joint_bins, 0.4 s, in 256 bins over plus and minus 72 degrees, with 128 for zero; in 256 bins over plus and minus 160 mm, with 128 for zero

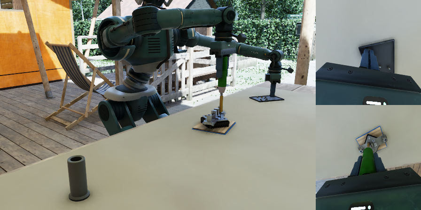R joints 102 21 -91 91 -79 93 70, 462 -47 205, 1 0 -100, 0 -100 0, 31. L joints 51 71 -57 73 -100 83 30, 442 539 15, -1 0 -100, 51 -86 0, 3. Torso joints 315. Base. Camera 1005 -1003 379, -65 71 -26, 74 67 -1

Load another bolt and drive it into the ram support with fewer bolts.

129 127 128 127 129 129 128 0 128 128 128 128 128 128 128 1 128 128 128 128
